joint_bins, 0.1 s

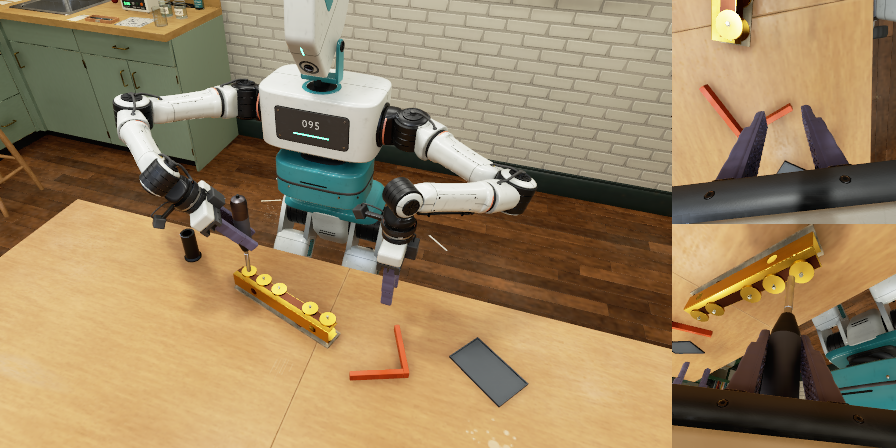R joints 100 35 -98 88 -44 79 101, 416 -52 184, -37 50 -78, -81 -59 1, 37. L joints 81 61 -69 111 -90 104 -41, 421 300 144, 0 0 -100, -100 0 0, 45. Torso joints 287. Base. Camera 1102 401 895, -73 -25 -64, -34 94 2

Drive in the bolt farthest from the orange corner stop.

127 129 128 127 130 130 127 53 128 128 128 128 128 128 128 90 128 128 128 128
